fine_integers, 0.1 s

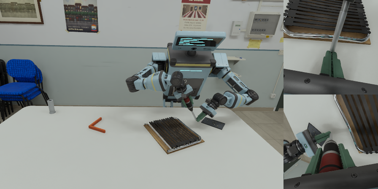R 451 -77 195, -14 49 -86, 9 -86 -51, 37. L 422 13 60, 18 -70 -69, -97 -26 0, 1. Base. Camera 1411 -408 654, -92 2 -38, 1 100 2
45093,-7682,19484,-26049,-1689,1452,3697,42219,1316,6004,19951,-15360,8500,130,0,0,0

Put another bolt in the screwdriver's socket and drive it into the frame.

44961,-7856,19496,-26091,3475,2741,2687,42184,1362,6012,19949,-15362,8498,0,-3,-18,0
